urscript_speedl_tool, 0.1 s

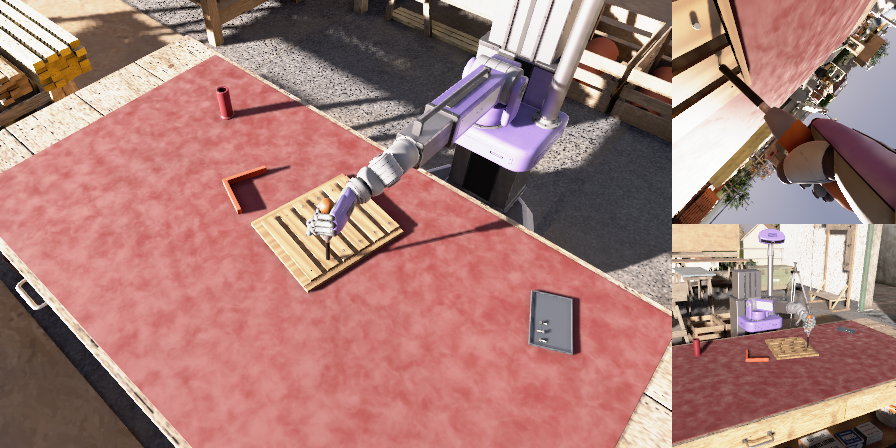R -84 925 761, -99 12 0, 3 23 -97, 0, tips 37 65 102, 19 31 74, 6 29 74, -8 26 68, -20 27 68. Base. Camera 1092, 0 77 63, 100 0 0

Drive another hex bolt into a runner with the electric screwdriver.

speedl(in_tool([0.004, -0.017, 0.011, 0.00, 0.00, 0.00]), a=5)
rq_move(255)
set_thumb([0.000, 0.000, 0.000])
set_index([0.000, 0.000, 0.000])
set_middle([0.000, 0.000, 0.000])
set_ring([0.000, 0.000, 0.000])
set_little([0.000, 0.000, 0.000])
set_base([0.000, 0.000, 0.00])
